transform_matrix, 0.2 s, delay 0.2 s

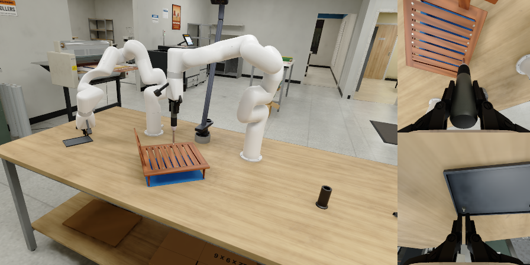R 339 -636 41, -20 -32 -93, 85 -52 0, 5. L 295 -43 288, 2 -1 -100, -50 -87 0, 32. Camera 1315 540 646, -85 -37 -38, -42 91 5
right matrix: 0.484 0.852 -0.197 0.339 0.790 -0.523 -0.320 -0.636 -0.375 -0.001 -0.927 0.041; gripper: 0.005
left matrix: 0.866 -0.500 0.018 0.295 -0.500 -0.866 -0.006 -0.043 0.019 -0.003 -1.000 0.288; gripper: 0.032

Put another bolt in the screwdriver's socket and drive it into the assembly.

right matrix: 0.482 0.854 -0.196 0.338 0.792 -0.520 -0.320 -0.636 -0.375 -0.001 -0.927 0.037; gripper: 0.008
left matrix: 0.866 -0.500 0.018 0.294 -0.500 -0.866 -0.006 -0.043 0.019 -0.003 -1.000 0.283; gripper: 0.000
